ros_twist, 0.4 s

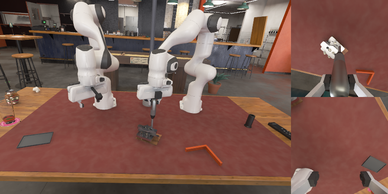R 440 -344 221, 0 0 -100, 71 -71 0, 80. L 405 0 219, 0 0 -100, -34 94 1, 31. Camera 1167 -93 597, -91 5 -41, 3 100 6

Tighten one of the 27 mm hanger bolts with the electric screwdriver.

right_twist: {linear: {x: 0.000, y: 0.000, z: 0.000}, angular: {x: 0.00, y: 0.00, z: 0.00}}
right_gripper: {position: 0.080}
left_twist: {linear: {x: -0.002, y: 0.001, z: -0.003}, angular: {x: 0.00, y: 0.00, z: 0.00}}
left_gripper: {position: 0.000}
